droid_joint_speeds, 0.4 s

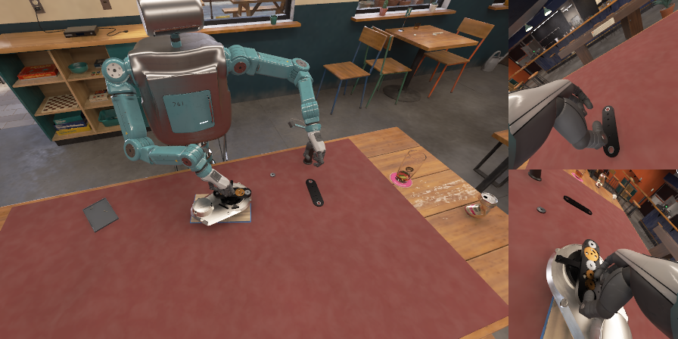R joints 39 3 -48 89 28 -75 3, 458 56 69, -9 -3 -100, 64 76 -8, 18, tips 17 24 106, 17 70 107, 6 44 72. L joints -9 76 2 108 54 -41 43, 470 453 146, 13 -17 -98, -97 -22 -9, 18, tips 17 -24 106, 17 -70 108, 6 -44 74. Torso joints 314. Base. Camera 1102 0 850, -67 21 -71, 29 96 1

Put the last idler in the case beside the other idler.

[0.03, -0.01, 0.01, 0.06, 0.01, -0.08, 0.03, 0.82, 0.000, 0.000, 0.000, 0.000, 0.000, 0.000, 0.000, -0.001, 0.003, 0.00, 0.00, 0.00, 0.00, 0.00, 0.00, 0.00, 0.81, 0.000, 0.000, 0.000, 0.000, 0.000, 0.000, 0.000, 0.000, 0.000, 0.000, 0.000, 0.000, 0.000]
